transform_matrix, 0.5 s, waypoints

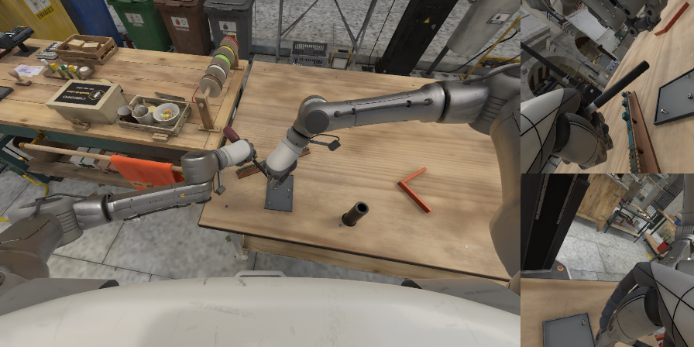R 442 -59 118, 0 0 -100, -65 76 0, 0, tips 19 45 122, 20 56 123, 7 48 67, -11 46 60. L 571 36 63, 45 -21 -87, -42 80 -42, 0, tips 24 -69 112, 22 -45 68, 6 -43 69, -10 -41 63. Base. Head 0 58. Camera 125 1 682, 53 0 -85, 0 -100 0
right matrix: -0.763 -0.646 0.005 0.442 -0.646 0.763 0.004 -0.059 -0.006 0.000 -1.000 0.118; gripper: 0.000; thumb: 0.019 0.045 0.122; index: 0.020 0.056 0.123; middle: 0.007 0.048 0.067; ring: -0.011 0.046 0.060
left matrix: -0.786 -0.423 0.450 0.571 -0.554 0.805 -0.212 0.036 -0.272 -0.416 -0.867 0.063; gripper: 0.000; thumb: 0.024 -0.069 0.112; index: 0.022 -0.045 0.068; middle: 0.006 -0.043 0.069; ring: -0.010 -0.041 0.063
base: 0.000 0.000 0.000
head: 0.000 1.013

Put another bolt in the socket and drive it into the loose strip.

right matrix: -0.765 -0.644 0.002 0.442 -0.644 0.765 0.001 -0.060 -0.002 0.000 -1.000 0.118; thumb: 0.020 0.052 0.119; index: 0.021 0.051 0.121; ring: -0.011 0.045 0.061
left matrix: -0.786 -0.423 0.451 0.560 -0.554 0.805 -0.211 0.013 -0.274 -0.416 -0.867 0.058; thumb: 0.024 -0.071 0.111; index: 0.022 -0.044 0.067; middle: 0.006 -0.047 0.068; ring: -0.011 -0.043 0.061
